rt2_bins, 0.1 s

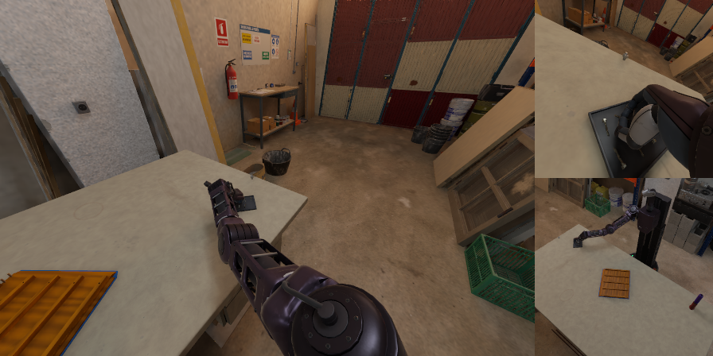R 611 -506 -1, 31 -3 -95, -8 -100 0, 0, tips 15 34 89, 16 45 90, 5 37 56, -8 35 49, -18 34 45. Base. Head -54 33. Camera 103 -75 552, 49 -68 -54, -81 -58 0

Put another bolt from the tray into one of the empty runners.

0 128 127 129 128 128 128 255 128 128 128 128 128 128 128 128 128 128 128 128 128 128 128 128 128 128 128 128
